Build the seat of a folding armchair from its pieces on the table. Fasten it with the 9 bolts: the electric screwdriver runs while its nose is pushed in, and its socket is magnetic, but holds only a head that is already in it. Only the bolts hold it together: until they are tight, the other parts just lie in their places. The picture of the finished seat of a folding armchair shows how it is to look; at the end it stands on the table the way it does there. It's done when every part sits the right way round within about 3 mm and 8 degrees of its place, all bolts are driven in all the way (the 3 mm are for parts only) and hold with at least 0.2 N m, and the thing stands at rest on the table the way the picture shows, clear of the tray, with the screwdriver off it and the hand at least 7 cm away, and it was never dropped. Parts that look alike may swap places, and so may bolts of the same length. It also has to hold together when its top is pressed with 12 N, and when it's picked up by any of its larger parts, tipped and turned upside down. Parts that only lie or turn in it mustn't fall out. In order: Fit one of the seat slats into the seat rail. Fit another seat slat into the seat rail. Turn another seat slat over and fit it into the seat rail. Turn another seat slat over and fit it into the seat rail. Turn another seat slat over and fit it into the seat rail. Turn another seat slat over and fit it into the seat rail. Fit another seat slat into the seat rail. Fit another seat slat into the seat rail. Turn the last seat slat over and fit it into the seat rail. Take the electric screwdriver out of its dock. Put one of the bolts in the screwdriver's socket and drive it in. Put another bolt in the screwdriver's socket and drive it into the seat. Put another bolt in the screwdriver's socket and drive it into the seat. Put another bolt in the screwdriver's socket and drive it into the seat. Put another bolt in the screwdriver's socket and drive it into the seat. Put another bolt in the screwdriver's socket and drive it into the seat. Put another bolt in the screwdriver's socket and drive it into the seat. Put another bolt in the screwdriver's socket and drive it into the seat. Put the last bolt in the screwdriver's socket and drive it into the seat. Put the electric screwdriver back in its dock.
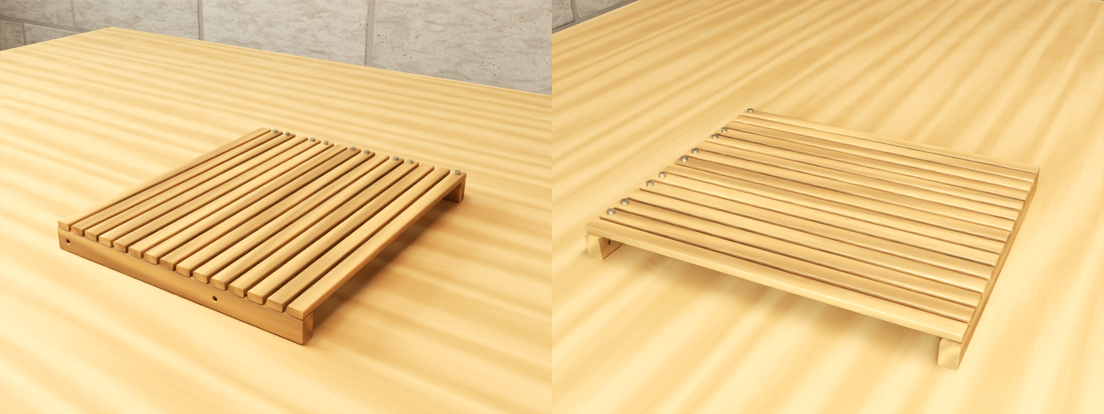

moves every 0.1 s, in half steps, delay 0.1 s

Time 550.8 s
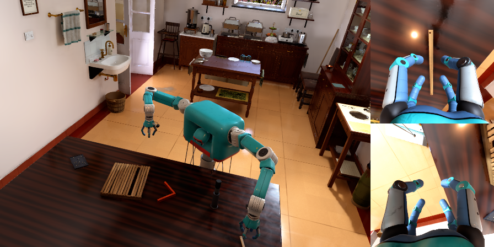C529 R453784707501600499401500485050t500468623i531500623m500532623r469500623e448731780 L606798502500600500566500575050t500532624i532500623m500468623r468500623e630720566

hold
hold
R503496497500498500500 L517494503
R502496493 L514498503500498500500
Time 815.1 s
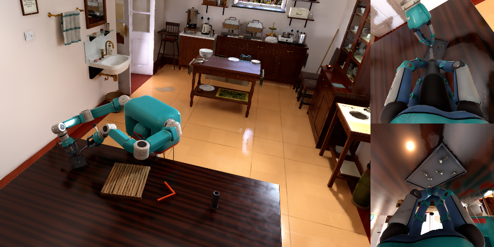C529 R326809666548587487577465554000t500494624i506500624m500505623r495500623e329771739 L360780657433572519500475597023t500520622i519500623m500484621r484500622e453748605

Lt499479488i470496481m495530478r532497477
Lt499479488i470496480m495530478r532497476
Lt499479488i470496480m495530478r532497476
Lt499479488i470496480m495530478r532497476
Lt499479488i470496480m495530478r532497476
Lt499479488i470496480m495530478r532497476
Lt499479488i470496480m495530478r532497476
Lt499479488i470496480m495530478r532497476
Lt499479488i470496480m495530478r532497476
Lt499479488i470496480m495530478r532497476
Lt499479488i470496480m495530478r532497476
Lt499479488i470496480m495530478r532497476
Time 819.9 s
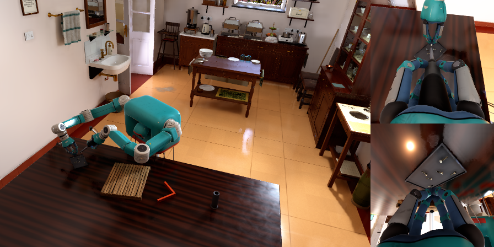C529 R326809666548587487577465554000t500494624i506500624m500505623r495500623e329771739 L360781657433571519465446577023t500520622i519500623m500484621r484500622e453755605

Lt499478488i469497479m495530479r531497477
Lt499478488i469497479m495530479r532497477
Lt499478488i469497479m495530479r532497477
Lt499478488i469497479m495530479r532497477
Lt499478488i469497479m495530479r532497477
Lt499478488i469497479m495530479r532497477
Lt499478488i469497479m495530479r532497477
L494500503t499478488i469497479m495530479r532497477
L483508508t499478488i469497479m495530479r532497477
L474514511t499478488i469497479m495530479r532497477
L473514509t499478488i469497479m495530479r532497477
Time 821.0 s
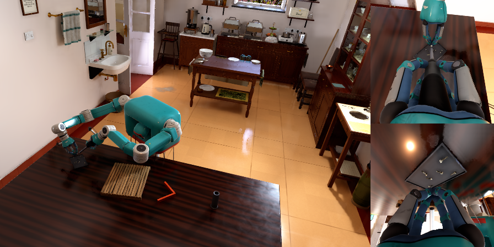C529 R326809666548587487577465554000t500494624i506500624m500505623r495500623e329771739 L357783658433571520465446576023t500520623i519500623m500484622r484500622e452755606

L481510507t499478488i469497479m495530479r532497477
Lt499478488i469497479m495530479r532497477
Lt499478488i469497479m495530479r532497477
Lt499478488i469497479m495530479r532497477
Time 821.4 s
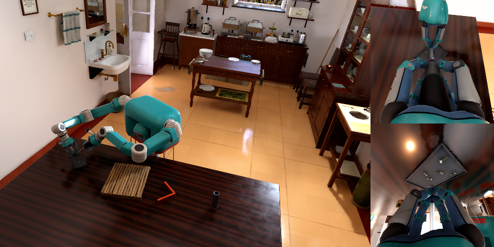C529 R326809666548587487577465554000t500494624i506500624m500505623r495500623e329771739 L354785659433571519465446577023t500520623i519500623m500484622r484500622e449756609

Lt499478488i469497479m495530479r532497477
Lt499478488i469497479m495530479r531497477
Lt499478488i469497479m495530479r531497477
Lt499478488i469497479m495530479r532497477
Lt499478488i469497479m495530479r532497477
Lt499478488i469497479m495530479r532497477
Lt499478488i469497479m495530479r531497477
Lt499478487i469497478m495530479r531497476
Lt499478487i469497478m495530479r532497476
Lt499478487i469497478m495529479r532497476
Lt499478487i469497478m495529479r531497477
Lt499478487i469497478m495529479r531497477
Lt499478487i469497478m495529479r531497477
Lt499478487i469497478m495529479r531497476
Lt499478487i469497478m495529479r531497476
Lt499478487i469497478m495529479r531497477
Lt499478487i469497478m495529479r531497477
Lt499478487i469497478m495529479r531497477
Lt499478487i469497478m495529479r531497477
Lt499478487i468497478m495529479r531497477
L501496501t499478487i468497478m495529479r531497477
L500498503t499478487i468497478m495529479r531497477
L498500504t499478487i468497478m495529479r531497477
L498500504t499478487i468497478m495529479r531497477
Lt499478487i468497478m495529479r531497477
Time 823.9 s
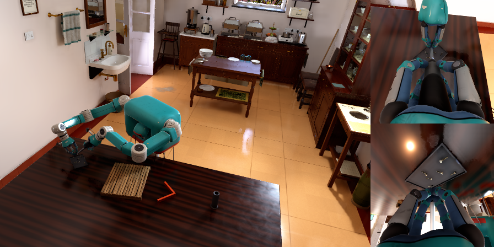C529 R326809666548587487577465554000t500494624i506500624m500505623r495500623e329771739 L353786659433571520465446577023t500520623i519500622m500484622r484500622e449757609

Lt499478487i468497478m495529479r531497477
L500496500t499478487i468497478m495529479r531497477
Lt499478487i468497478m495529479r531497477
Lt499478487i468497478m495529479r531497477
Lt499478487i468497478m495529479r531497477
Lt499478487i468497478m495529479r531497477
L503496503t499478487i468497478m495529479r531497477
Lt499478487i468497478m495529479r531497477
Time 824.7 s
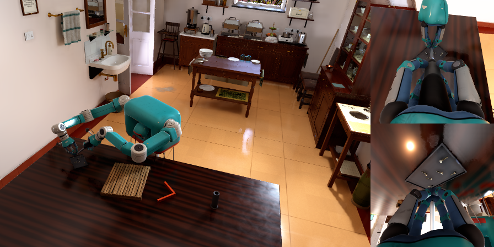C529 R326809666548587487577465554000t500494624i506500624m500505623r495500623e329771739 L353786659433571520465446577023t500520623i519500622m500484622r484500622e448757609

L500496503t499478487i468497478m495529479r531497477
Lt499478487i468497478m495529479r531497477
Lt499478487i468497478m495529479r531497477
L500496500t499478487i468497478m495529479r531497477
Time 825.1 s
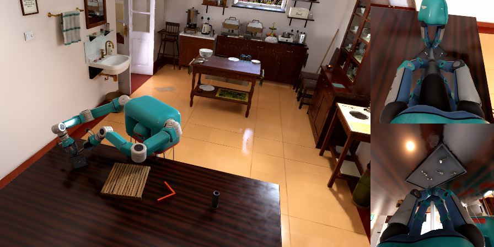C529 R326809666548587487577465554000t500494624i506500624m500505623r495500623e329771739 L353786660433571519465446577023t500520623i519500622m500484622r484500622e448757609

Lt499478487i468497478m495529479r531497477
Lt499478487i468497478m495529479r531497477
L503498500t499478487i468497478m495529479r531497477
Lt499478487i468497478m495529479r531497477
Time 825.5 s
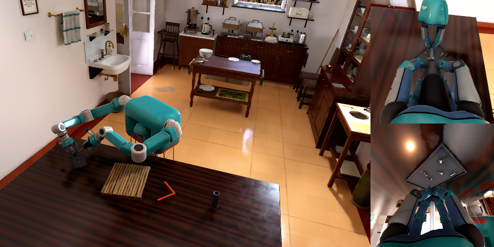C529 R326809666548587487577465554000t500494624i506500624m500505623r495500623e329771739 L353786659433571520465446577023t500520623i519500622m500484622r484500622e448757609

L503498503t499478487i468497478m495529479r531497477
Lt499478487i468497478m495529479r531498477
L501496504t499478487i468497478m495529479r531498477
L500496503t499478487i468497478m495529479r531498477
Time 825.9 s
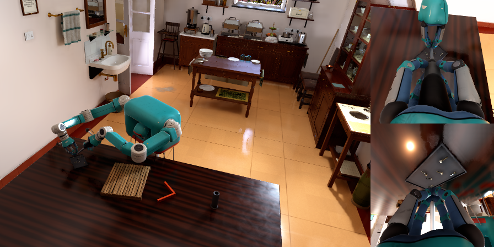C529 R326809666548587487577465554000t500494624i506500624m500505623r495500623e329771739 L353786659433571519465446577023t500520623i519500622m500484622r484500622e448757609

Lt499478487i468497478m495529479r531498477
Lt499478487i468497478m495529480r531498478
L500496500t499478487i468497478m495529480r531498478
Lt499478487i468497478m495529479r531498477
L501498499t499478487i468497478m495529479r531498477
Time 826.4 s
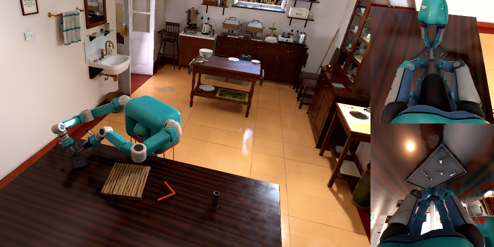C529 R326809666548587487577465554000t500494624i506500624m500505623r495500623e329771739 L353786660433571519465446577023t500520623i519500622m500484622r484500622e448757609

L503498500t499478487i468497478m495529480r531498478
L503498503t499478487i468498478m495529480r531498478
Lt499478487i468498478m495529480r531498477
L500498503t499478487i468498478m495529480r531498477
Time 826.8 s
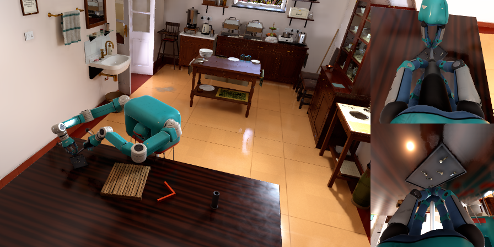C529 R326809666548587487577465554000t500494624i506500624m500505623r495500623e329771739 L353786659433571519465446576023t500520623i519500622m500484622r484500622e448757609

Lt499478487i468498478m495529480r531498477
L499498501t499478487i468498478m495529480r531498478
Lt499478487i468498478m495529480r531498478
L499498501t499478487i468498478m495529480r531498478
Lt499478487i468498478m495529480r531498478
Lt499478487i468498478m495529480r531498478
